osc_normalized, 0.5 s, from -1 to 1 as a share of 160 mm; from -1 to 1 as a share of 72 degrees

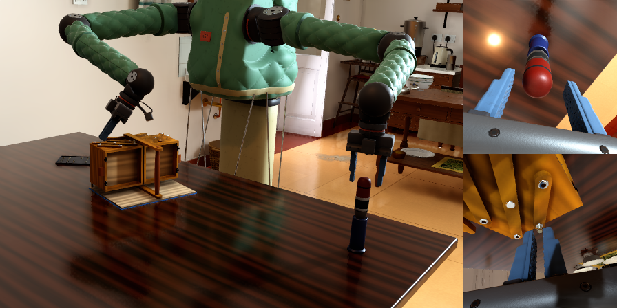R 828 112 191, 47 -31 -83, 58 81 3, 10. L 650 925 202, 0 0 -100, -26 97 0, 59. Camera 1955 1449 631, -78 -57 -27, -60 80 5

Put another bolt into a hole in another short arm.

[-0.270, -0.460, 0.161, -0.117, 0.223, 0.149, 0.76, -0.001, -0.002, 0.003, 0.000, 0.000, 0.000, -0.08]
